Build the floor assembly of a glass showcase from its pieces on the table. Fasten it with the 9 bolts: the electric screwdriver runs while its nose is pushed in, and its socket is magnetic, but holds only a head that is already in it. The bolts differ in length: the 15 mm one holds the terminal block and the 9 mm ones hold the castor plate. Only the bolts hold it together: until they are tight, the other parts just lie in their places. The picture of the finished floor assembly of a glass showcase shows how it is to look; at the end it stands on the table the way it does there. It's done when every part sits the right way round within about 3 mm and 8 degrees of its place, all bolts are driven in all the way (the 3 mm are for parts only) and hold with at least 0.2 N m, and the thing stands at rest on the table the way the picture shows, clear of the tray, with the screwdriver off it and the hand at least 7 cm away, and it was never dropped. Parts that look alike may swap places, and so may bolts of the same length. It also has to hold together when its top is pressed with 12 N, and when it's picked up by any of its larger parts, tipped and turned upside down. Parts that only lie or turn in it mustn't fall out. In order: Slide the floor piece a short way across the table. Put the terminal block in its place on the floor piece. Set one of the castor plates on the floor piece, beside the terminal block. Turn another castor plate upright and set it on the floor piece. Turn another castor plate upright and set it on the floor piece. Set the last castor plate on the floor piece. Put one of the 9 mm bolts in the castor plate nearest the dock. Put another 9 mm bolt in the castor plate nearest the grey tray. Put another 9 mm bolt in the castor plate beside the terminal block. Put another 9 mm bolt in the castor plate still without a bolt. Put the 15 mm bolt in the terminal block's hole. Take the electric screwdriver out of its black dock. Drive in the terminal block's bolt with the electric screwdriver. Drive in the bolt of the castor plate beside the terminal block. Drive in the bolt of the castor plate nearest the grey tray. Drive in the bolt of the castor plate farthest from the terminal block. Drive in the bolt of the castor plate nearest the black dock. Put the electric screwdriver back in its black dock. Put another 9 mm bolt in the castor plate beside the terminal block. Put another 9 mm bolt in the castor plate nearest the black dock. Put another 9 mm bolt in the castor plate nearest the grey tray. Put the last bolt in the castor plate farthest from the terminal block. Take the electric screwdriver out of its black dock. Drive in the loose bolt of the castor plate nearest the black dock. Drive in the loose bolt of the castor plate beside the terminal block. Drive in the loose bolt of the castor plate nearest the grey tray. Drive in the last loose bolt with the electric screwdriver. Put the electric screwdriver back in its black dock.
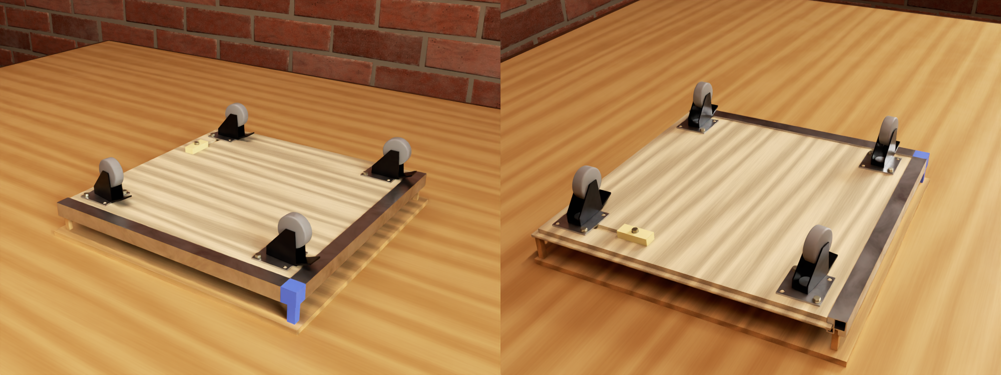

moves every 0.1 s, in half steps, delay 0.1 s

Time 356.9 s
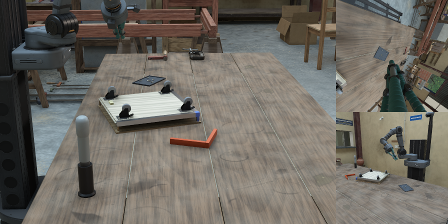C520 R448606771504569573425454547008e404523745

R490500440512542549500
R490500440512542549500
R487500440511540550500
R487500440512540551500
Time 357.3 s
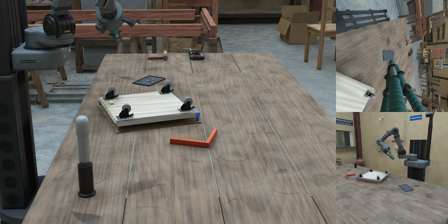C520 R446606759504563577459431559008e407525734

R488500441512540551500
R487500443512538551500
R487500443511536553500
R488500441511534553500
